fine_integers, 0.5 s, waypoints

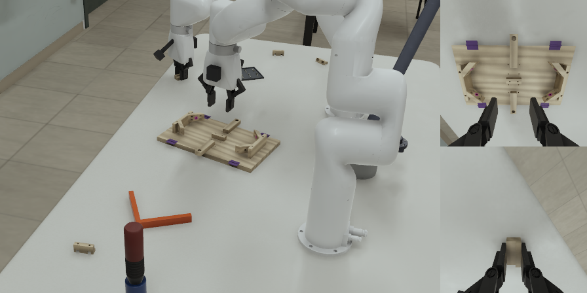R 639 -424 26, 0 0 -100, 79 -61 0, 21. L 403 -28 137, 0 0 -100, -96 28 0, 50. Camera 65 1464 896, 19 -84 -51, -97 -24 4
63862,-42387,2643,-28221,-13784,24,2055,40271,-2755,13685,18823,-25100,10,5045

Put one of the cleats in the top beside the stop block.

63592,-41849,7112,-28444,-12992,161,0,40271,-2752,13689,18819,-25097,4,5044
